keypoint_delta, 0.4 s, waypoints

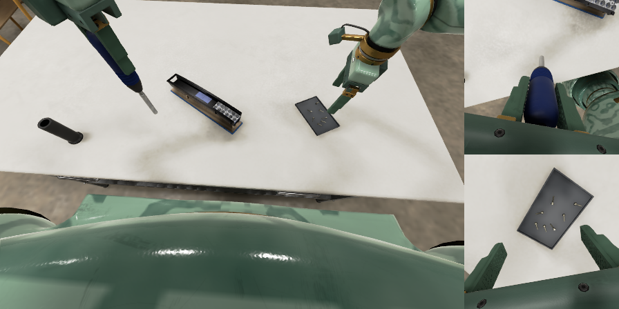R 301 357 323, 0 100 0, 37 0 93, 98. L -203 196 255, -1 100 -1, 83 0 -56, 33. Base. Camera 484, 0 93 36, 100 0 0

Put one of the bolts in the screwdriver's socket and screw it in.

R504533517577500497420500503 L596495533475501518528501483
